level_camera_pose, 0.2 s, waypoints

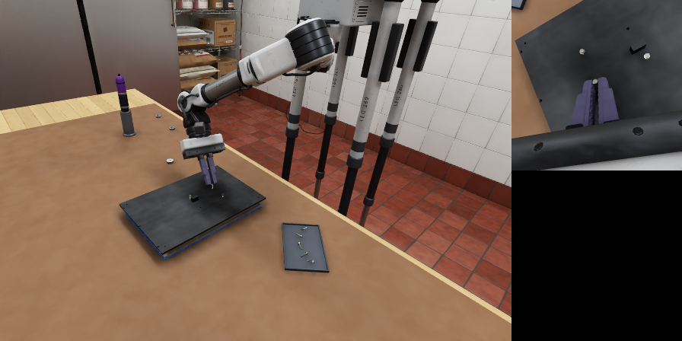R -98 478 713, 28 79 -54, -89 1 -45, 6. Base. Camera 529, 3 52 85, 100 -6 0
R475619428528579446411501455006 B500500500

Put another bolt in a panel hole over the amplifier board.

R475619428528580446411501455003
